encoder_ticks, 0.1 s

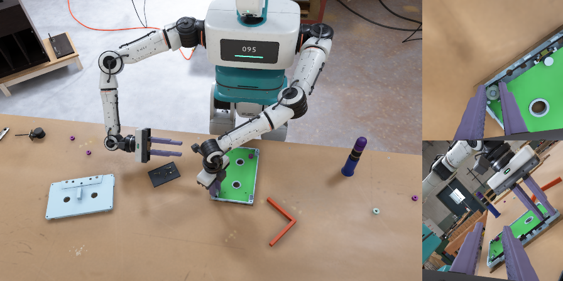R joints 77 63 -126 75 16 83 -87, 409 -233 131, 1 100 0, 64 0 -77, 31. L joints 87 -12 -108 48 100 -75 121, 514 -81 34, 0 0 -100, -88 47 0, 20. Torso joints 329. Base. Camera 1151 72 1210, -59 -14 -80, -16 99 -5
2927,2762,620,2899,2227,2990,1054,31,3033,1913,814,2594,3181,1200,3424,20,329,0,0,2048

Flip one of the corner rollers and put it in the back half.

2927,2762,620,2900,2227,2989,1054,31,3033,1913,814,2594,3181,1200,3424,35,329,0,0,2048
